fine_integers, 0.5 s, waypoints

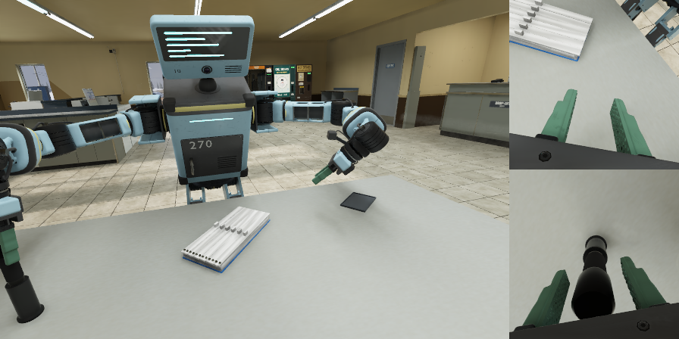R 624 -492 167, 9 -6 -99, -59 -81 0, 60. L 469 308 168, -44 -57 -69, -78 63 -2, 40. Base. Camera 1173 -84 474, -92 23 -32, 25 97 -4
62449,-49172,16680,29565,-9559,1661,5999,46862,30786,16843,10218,-21570,4611,3981,0,0,0

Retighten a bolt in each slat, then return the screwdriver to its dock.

62514,-49132,23621,29568,-9561,1658,5999,46843,30819,16850,10215,-21575,4602,3981,1,0,0
